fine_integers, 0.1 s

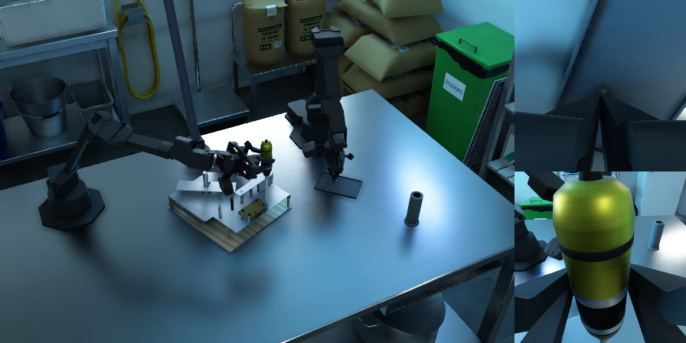R 405 91 260, -5 95 -31, 100 5 1, 34. L 319 384 21, -1 0 -100, 90 -43 -1, 0. Camera 1635 -504 1308, -71 32 -63, 42 91 -1
40529,9062,25984,-13914,-14771,-10135,3404,31930,38367,2074,-26551,-16690,56,0

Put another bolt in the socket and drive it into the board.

40535,9066,25970,-13929,-14785,-10128,2927,32019,38338,2842,-26588,-16711,-2,1500
